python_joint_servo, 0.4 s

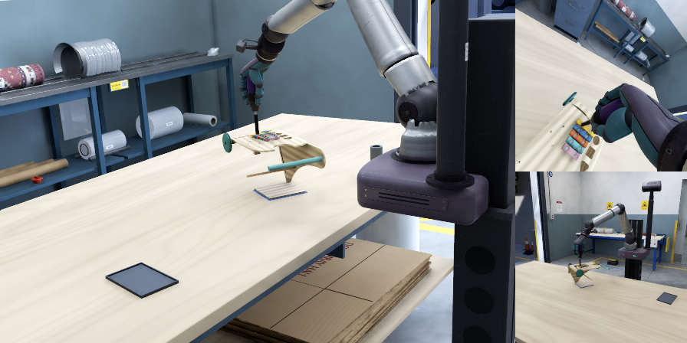R joints 13 35 -9 77 11 32 -8, 672 -183 279, -1 1 -100, 95 -30 -1, 26, tips 13 24 124, 22 63 125, 4 66 125, -13 59 122, -28 61 109. Torso joints 676. Base. Camera -508 1315 622, 59 -75 -28, -80 -60 -6
arm.servo_j([0.224, 0.617, -0.152, 1.339, 0.197, 0.555, -0.144])
arm.gripper.move(0.026)
arm.move_thumb(0.013, 0.024, 0.124)
arm.move_index(0.022, 0.063, 0.125)
arm.move_middle(0.004, 0.066, 0.125)
arm.move_ring(-0.013, 0.059, 0.122)
arm.move_little(-0.028, 0.061, 0.109)
torso.move(0.676)
base.move(0.000, 0.000, 0.000)

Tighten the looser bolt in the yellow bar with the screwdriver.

arm.servo_j([0.223, 0.623, -0.152, 1.343, 0.197, 0.545, -0.144])
arm.gripper.move(0.011)
arm.move_thumb(0.022, 0.062, 0.109)
arm.move_index(0.020, 0.045, 0.119)
arm.move_middle(0.005, 0.054, 0.121)
